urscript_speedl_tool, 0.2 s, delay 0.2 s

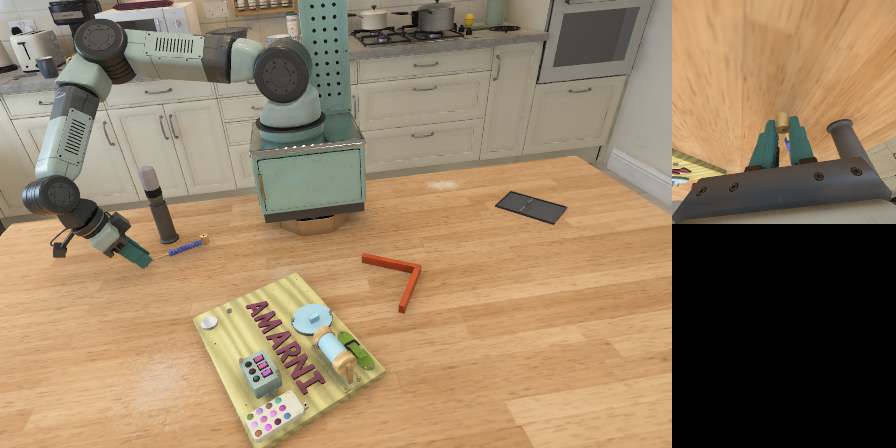R -475 538 741, 39 88 26, -55 0 83, 19. Camera 575, -4 54 84, 100 7 0

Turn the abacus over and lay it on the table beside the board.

speedl(in_tool([-0.010, -0.066, -0.017, 0.13, 0.06, 0.68]), a=5)
rq_move(209)
